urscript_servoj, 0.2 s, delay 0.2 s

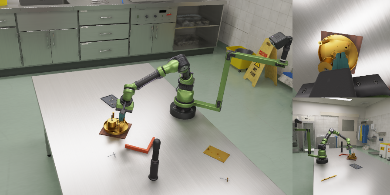R joints -5 41 -51 100 6 57 89, 346 -285 78, -11 -25 -96, -44 88 -18, 1. Camera 1715 333 1079, -82 -28 -50, -36 93 7
servoj([-0.0842, 0.7238, -0.8849, 1.7431, 0.0984, 1.0018, 1.5530])
rq_move(251)

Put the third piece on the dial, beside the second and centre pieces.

servoj([-0.0825, 0.7271, -0.8825, 1.7440, 0.1024, 0.9972, 1.5537])
rq_move(255)
